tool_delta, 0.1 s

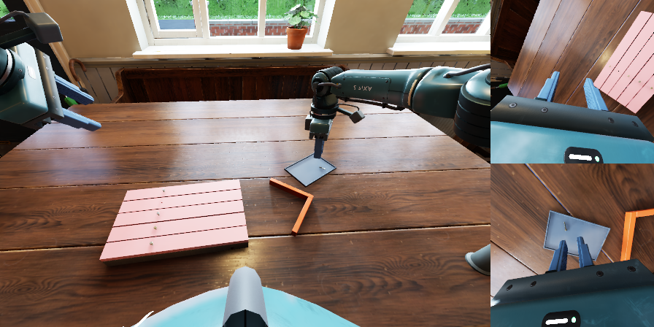R 228 378 475, 11 99 -10, -45 -4 -89, 20. L -298 173 339, 11 76 64, 38 56 -74, 48. Base. Head 0 42. Camera 451, 0 67 74, 100 0 0

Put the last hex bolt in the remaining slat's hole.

R507489522503503503500 L500500500500500500500 B500500500 E500501
